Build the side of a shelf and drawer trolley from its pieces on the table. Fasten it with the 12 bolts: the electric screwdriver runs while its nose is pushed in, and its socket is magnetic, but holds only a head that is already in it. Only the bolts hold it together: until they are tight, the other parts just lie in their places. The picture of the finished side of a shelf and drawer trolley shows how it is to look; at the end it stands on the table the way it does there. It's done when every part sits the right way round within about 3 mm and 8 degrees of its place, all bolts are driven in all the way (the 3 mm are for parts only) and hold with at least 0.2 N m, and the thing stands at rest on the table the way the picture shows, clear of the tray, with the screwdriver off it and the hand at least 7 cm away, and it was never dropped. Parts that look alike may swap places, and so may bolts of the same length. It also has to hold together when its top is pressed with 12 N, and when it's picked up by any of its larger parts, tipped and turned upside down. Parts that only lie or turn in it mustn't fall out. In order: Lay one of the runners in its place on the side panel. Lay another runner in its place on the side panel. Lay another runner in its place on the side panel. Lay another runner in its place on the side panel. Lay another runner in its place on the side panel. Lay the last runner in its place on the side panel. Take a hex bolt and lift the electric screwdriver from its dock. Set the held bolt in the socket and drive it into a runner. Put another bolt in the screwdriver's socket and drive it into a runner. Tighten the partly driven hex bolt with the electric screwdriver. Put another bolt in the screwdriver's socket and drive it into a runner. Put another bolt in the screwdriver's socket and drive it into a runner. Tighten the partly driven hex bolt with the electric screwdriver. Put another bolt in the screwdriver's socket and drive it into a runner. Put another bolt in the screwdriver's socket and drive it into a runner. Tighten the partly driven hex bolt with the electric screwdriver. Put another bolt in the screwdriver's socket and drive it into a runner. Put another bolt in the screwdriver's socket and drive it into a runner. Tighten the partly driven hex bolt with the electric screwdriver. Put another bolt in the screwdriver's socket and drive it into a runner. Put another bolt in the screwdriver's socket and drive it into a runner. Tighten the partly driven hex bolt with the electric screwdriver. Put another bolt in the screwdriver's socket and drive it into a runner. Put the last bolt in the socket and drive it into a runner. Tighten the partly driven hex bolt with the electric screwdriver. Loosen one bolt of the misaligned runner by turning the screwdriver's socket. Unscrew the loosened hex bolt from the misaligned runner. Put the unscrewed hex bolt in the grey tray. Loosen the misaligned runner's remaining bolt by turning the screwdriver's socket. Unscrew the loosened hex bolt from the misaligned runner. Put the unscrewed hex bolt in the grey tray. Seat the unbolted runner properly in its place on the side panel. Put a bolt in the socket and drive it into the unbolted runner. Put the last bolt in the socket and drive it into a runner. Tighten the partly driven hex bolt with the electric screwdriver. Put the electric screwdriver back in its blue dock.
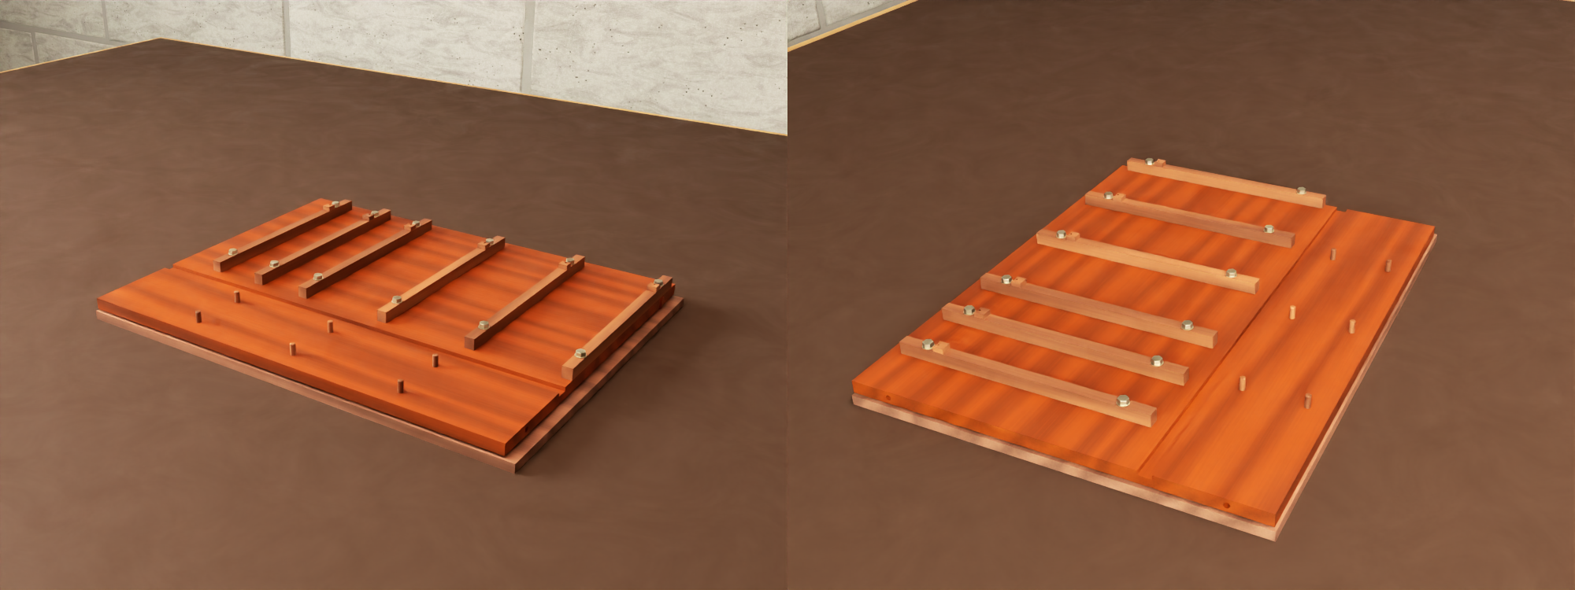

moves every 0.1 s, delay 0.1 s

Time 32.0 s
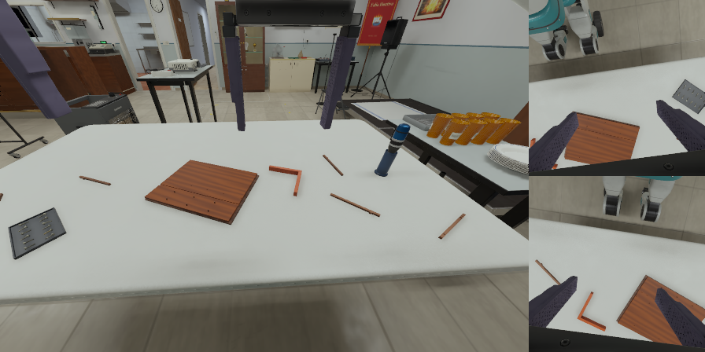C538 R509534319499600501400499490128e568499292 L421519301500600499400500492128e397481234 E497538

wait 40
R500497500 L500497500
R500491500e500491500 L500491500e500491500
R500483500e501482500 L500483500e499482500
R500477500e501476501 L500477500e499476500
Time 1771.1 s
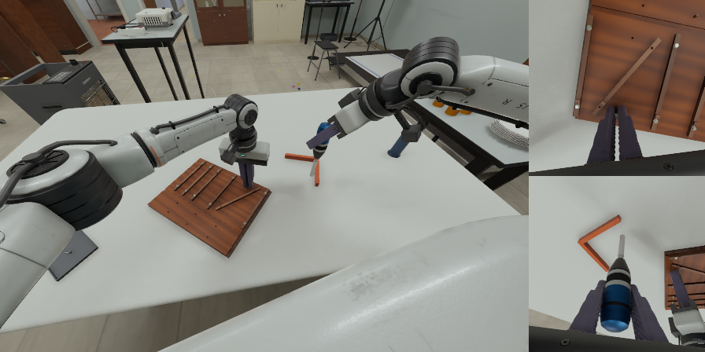C550 R536586350464584541425500434037e625537289 L485621340500600499400500505006e439549280 E480550

L500501500500446500500
L500501500501446500500e498500500
L500500500501446500500
L500500500500446499500
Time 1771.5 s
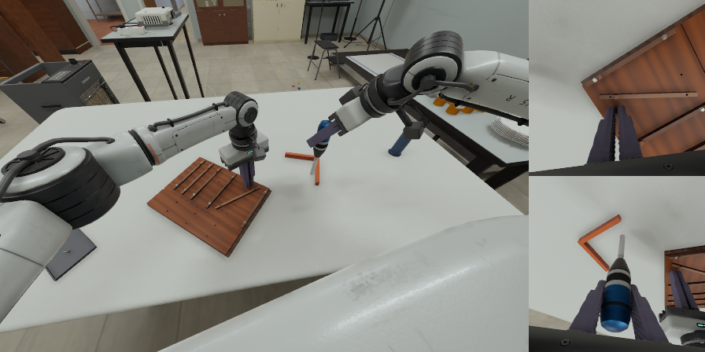C550 R536585350464584541425500434037e625536289 L484619339500600500429500430006e438547281 E480550

L500500500500446499500e499500500
L499500499500446500500
L499500499500446500500
L499500499500459500515
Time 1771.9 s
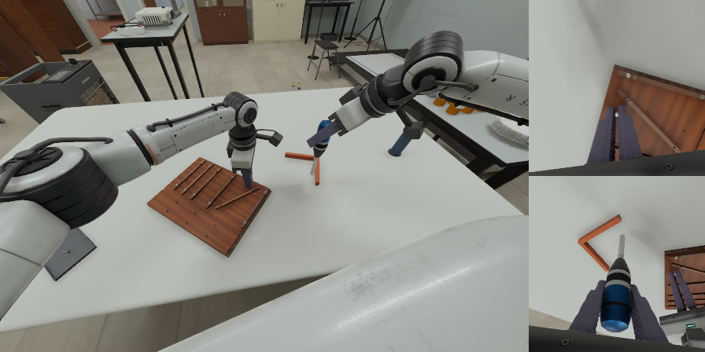C550 R536585350464584541425500434037e625536289 L484620338501600501504501400006e438548280 E480550

L499500499499481500508
hold
hold
L499500498500500501500
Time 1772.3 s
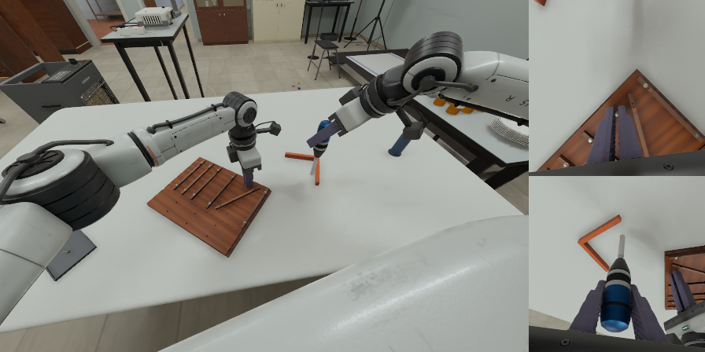C550 R536585350464584541425500434037e625536289 L485620337501600501541500409006e438549280 E480550

hold
hold
hold
hold
hold
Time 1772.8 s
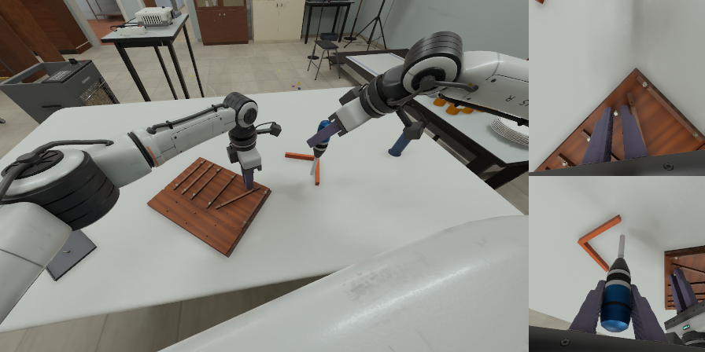C550 R536585350464584541425500434037e625536289 L484620337500600501541501409014e438549280 E480550

hold
L500500500500509500500
L501500500500530500500e501497500
L501500500500547500500
L500500500500553500500
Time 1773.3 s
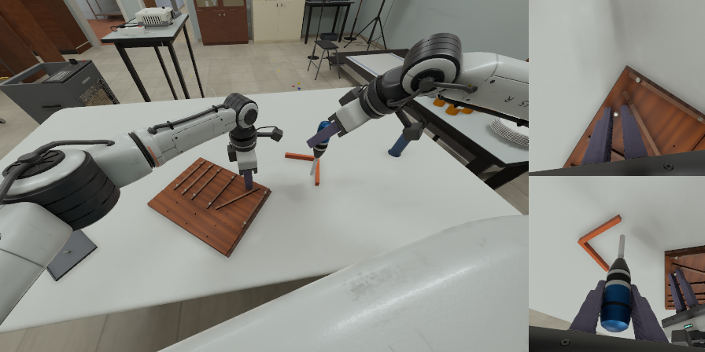C550 R536586350464584541425500434037e625537289 L484620337501600501511501401014e438549280 E480550

L499500500500554500500
L499499500500554500500e500496501
L500500500499554500500
L500500500500554500500
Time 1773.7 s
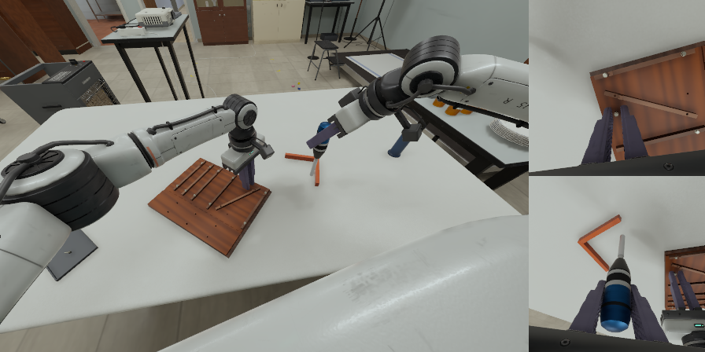C550 R536586350464584541425500434037e625537289 L484621339501600500434501425014e437549280 E480550

L500501499500554500500
L500500500500554500500
L500500500500554500500e501496501
L500500500500554500500
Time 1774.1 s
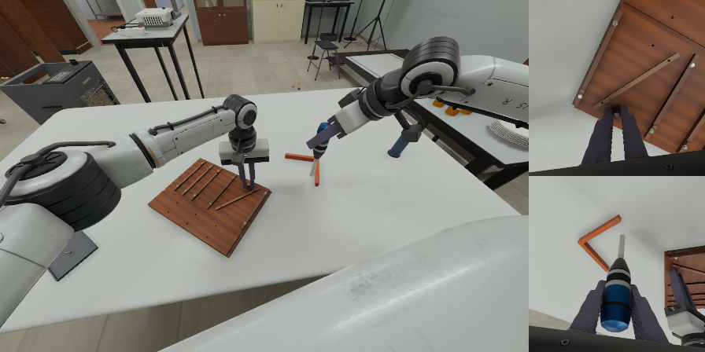C550 R536586350464584541425500434037e625536289 L485621340501600499400501498014e438549280 E480550

L500499500500553500500
L501500499500553500500
L500500500500554500500
L500500500500554500500e501497501
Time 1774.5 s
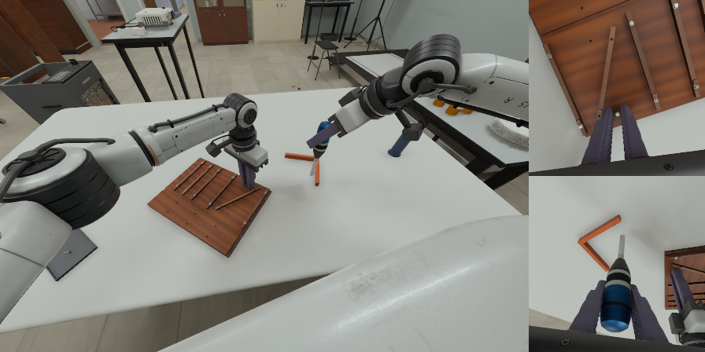C550 R536586350464584541425500434037e625536289 L486620340500600499430501572014e438548280 E480550

L499500500500554500500
L499499500500554500500
L500499500501554500500
L500500500501554500500e500497500
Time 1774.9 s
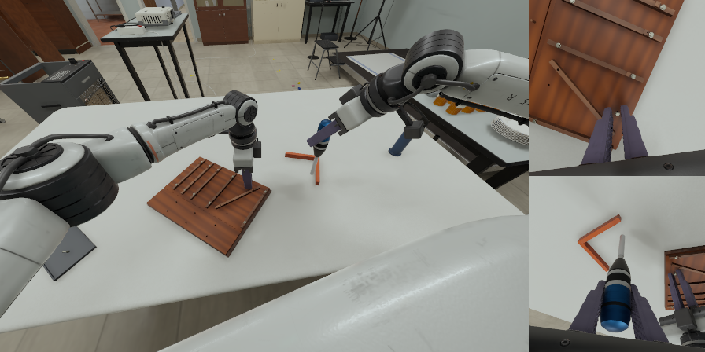C550 R536585350464584541425500434037e625536289 L487619339499600499506501600014e439546281 E480550

L500500501500554500500
L500501500500554500500
L500501500500553500500
L500499501500553500500e499497501
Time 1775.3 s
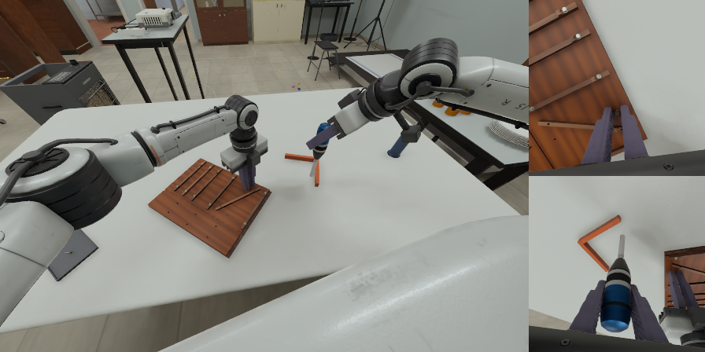C550 R536587350464584541425500434037e625537289 L487621338499600500578501563014e439548280 E480550

Re500504501 L500499500500554500500
L500499500500554500500
L500500500500545500500
L500502499500524500500
